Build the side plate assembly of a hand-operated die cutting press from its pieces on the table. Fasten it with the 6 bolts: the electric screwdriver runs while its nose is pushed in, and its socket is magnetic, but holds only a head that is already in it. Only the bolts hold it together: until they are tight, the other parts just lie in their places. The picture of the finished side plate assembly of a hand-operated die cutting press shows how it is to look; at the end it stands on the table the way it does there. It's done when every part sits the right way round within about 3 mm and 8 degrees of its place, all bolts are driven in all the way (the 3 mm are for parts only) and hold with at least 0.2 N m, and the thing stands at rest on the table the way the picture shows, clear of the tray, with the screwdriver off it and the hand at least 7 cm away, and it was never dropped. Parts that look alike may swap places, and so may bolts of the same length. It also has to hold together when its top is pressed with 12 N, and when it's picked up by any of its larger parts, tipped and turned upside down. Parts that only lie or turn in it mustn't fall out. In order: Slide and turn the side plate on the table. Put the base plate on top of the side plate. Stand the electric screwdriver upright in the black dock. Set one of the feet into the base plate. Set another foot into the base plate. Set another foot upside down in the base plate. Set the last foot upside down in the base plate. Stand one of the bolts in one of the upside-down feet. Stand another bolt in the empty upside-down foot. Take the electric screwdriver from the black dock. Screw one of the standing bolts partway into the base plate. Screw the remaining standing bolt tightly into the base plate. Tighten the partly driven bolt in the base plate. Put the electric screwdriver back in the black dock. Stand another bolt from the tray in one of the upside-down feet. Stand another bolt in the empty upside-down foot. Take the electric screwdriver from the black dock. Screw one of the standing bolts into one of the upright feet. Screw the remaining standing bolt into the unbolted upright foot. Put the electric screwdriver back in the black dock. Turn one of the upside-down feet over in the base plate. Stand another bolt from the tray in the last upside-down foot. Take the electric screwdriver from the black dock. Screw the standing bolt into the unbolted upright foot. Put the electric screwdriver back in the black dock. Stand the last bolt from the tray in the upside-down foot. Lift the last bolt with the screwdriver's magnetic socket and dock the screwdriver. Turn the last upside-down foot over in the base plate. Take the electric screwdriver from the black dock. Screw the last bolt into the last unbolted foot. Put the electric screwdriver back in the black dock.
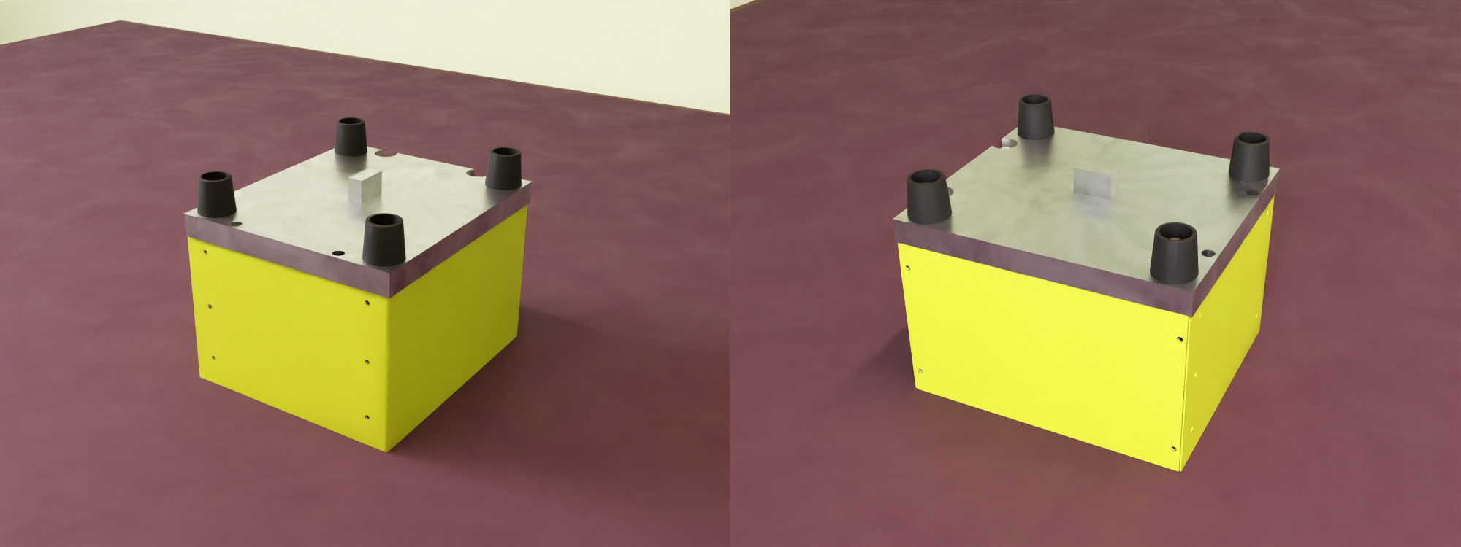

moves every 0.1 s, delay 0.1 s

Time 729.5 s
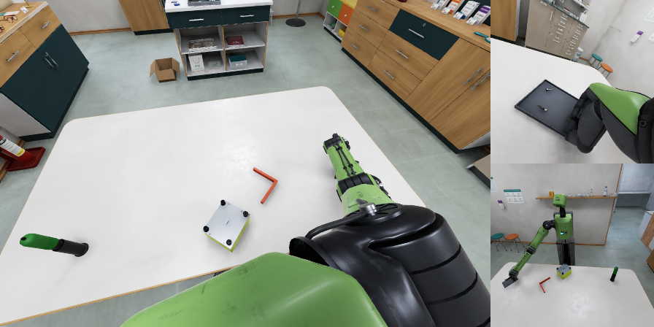C556 R619688361507600507591497459000t517536606i518559608m506543575r490540566e576612300 E478556

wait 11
R500500500
R500501500
R500502500
R499502500
